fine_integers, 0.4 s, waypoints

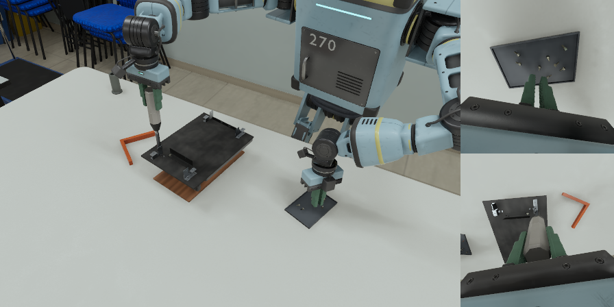R 611 -304 284, 0 0 -100, 18 -98 0, 33. L 412 174 40, 7 11 -99, -86 51 -1, 9. Base. Camera 1107 371 826, -59 -46 -67, -63 77 3
61149,-30407,28385,-31283,-2821,-26,3349,41199,17409,3999,-15018,26191,943,922,0,0,0

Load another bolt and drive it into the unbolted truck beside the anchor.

61144,-30265,28186,-31288,-2821,-21,100,41135,17335,3700,-15248,26063,959,961,1,-12,0
